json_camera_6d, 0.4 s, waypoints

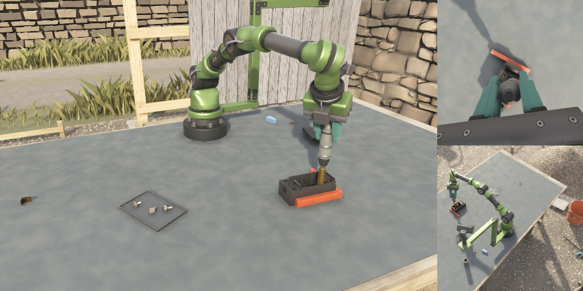R 264 -27 794, 26 65 71, 83 23 -51, 31. Camera 493, -1 -90 -43
{"arm": {"position": [0.264, -0.027, 0.794], "rotation": [0.491, -0.723, 0.486, 0.833, 0.226, -0.506], "gripper": 0.031}}

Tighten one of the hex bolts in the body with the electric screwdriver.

{"arm": {"position": [0.268, -0.020, 0.795], "rotation": [0.478, -0.729, 0.490, 0.834, 0.201, -0.513], "gripper": 0.000}}
